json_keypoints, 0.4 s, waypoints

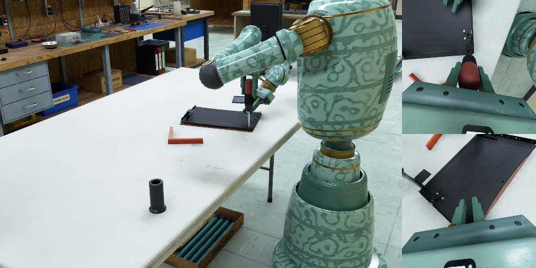R 406 -56 30, 39 66 -64, 86 -50 0, 16. L 339 77 160, -1 0 -100, -100 9 1, 36. Base. Camera -322 1530 648, 48 -79 -38, -86 -51 -2
{"right": {"points": [359.5, -135.9, 107.3, 390.3, -47.2, 30.5, 421.2, -65.1, 30.5]}, "left": {"points": [340.1, 77.0, 280.5, 311.3, 80.1, 160.7, 367.5, 74.9, 160.3]}, "base": [0.0, 0.0, 0.000]}

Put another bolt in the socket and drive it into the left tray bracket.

{"right": {"points": [360.0, -136.5, 111.5, 390.7, -48.3, 34.1, 421.5, -66.2, 34.1]}, "left": {"points": [338.0, 75.9, 312.4, 314.1, 78.5, 192.5, 360.4, 74.2, 192.2]}}
